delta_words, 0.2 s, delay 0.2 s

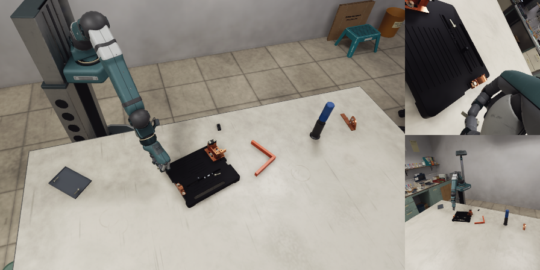R -169 987 652, -17 98 -8, 75 7 -66, 0, tips 18 38 105, 20 52 107, 7 45 63. Base. Camera 1047, 0 76 65, 100 0 0

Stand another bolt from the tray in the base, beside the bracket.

R right 68 down 14 near 28 tipaway 3 cw 10 tipright 9 open 1t501507497i502491493m500500500
